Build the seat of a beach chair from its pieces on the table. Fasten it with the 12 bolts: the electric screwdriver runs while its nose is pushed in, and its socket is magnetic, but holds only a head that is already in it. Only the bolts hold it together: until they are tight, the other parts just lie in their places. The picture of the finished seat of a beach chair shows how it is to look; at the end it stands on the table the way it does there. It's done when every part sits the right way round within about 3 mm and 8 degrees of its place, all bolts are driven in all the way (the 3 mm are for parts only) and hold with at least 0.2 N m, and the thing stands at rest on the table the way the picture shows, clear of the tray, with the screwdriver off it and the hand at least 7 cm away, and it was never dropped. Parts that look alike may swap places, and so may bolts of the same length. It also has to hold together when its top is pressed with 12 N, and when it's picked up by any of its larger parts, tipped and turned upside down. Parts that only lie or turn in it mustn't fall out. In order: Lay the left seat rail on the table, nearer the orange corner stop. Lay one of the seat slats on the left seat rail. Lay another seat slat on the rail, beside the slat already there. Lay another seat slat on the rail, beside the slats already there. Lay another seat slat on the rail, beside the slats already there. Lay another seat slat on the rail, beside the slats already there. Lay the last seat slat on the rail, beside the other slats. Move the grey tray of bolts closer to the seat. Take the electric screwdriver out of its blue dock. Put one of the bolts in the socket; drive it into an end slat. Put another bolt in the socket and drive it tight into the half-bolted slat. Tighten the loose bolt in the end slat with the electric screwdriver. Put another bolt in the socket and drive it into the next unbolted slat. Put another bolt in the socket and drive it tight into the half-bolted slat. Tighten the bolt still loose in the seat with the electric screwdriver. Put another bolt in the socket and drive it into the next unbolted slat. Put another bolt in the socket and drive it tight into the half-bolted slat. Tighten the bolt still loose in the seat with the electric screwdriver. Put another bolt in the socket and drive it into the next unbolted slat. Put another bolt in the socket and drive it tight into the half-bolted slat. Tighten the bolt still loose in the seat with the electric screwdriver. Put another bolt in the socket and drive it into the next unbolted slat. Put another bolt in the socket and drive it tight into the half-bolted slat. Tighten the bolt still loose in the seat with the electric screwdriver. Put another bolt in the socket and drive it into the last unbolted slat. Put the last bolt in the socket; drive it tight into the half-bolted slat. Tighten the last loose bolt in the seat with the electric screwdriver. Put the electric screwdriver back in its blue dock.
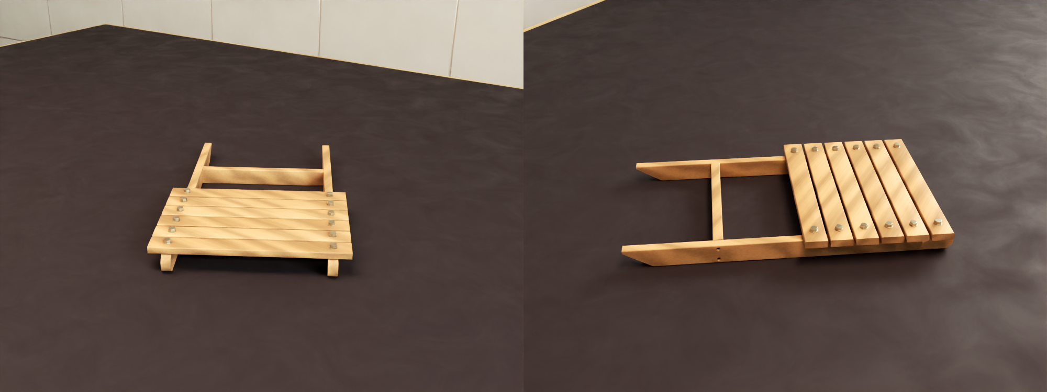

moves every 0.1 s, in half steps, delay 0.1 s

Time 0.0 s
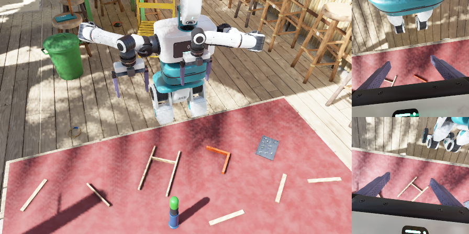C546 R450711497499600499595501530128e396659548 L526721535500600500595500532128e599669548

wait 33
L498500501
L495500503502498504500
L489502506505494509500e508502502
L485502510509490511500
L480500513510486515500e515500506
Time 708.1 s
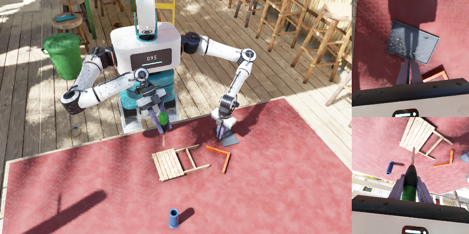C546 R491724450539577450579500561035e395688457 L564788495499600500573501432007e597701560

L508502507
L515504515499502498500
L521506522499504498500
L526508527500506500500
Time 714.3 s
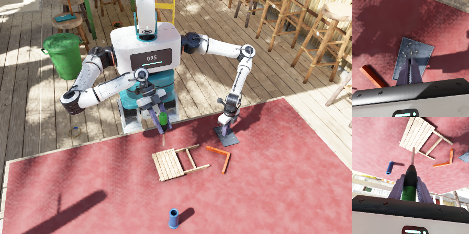C546 R491724450539577450579500561035e395688457 L573792503500600500572500570006e597700570

hold
L502498499
L504492495
L513484486500502500500
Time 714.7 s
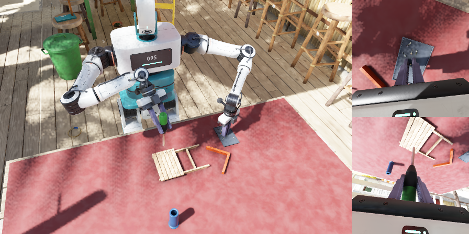C546 R491724450539577450579500561035e395688457 L573792503500600500572500569011e597700570

L524480473500504500500
L527482469
L524488473500502500500
L515494482
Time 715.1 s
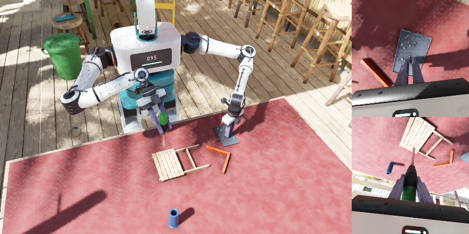C546 R491724450539577450579500561035e395688457 L578788498500600500573500568011e597700568

L507498492499502498500
hold
hold
hold
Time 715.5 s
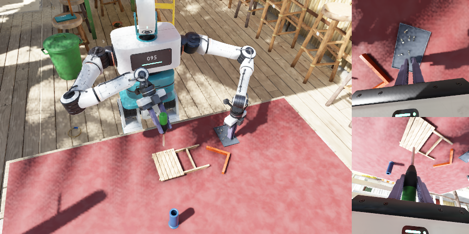C546 R491724450539577450579500561035e395688457 L580788496501600500574500567011e597700566

hold
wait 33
L497502504
L493504508
L490508510
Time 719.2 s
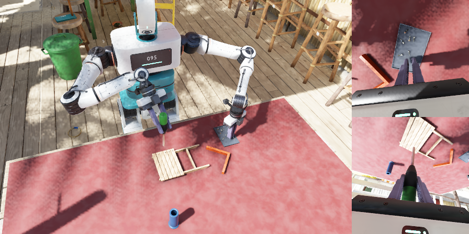C546 R491724450539577450579500561035e395688457 L579788496501600500574500567011e597700566

L488510511499498503500
L491510509
L497512506
L499512503
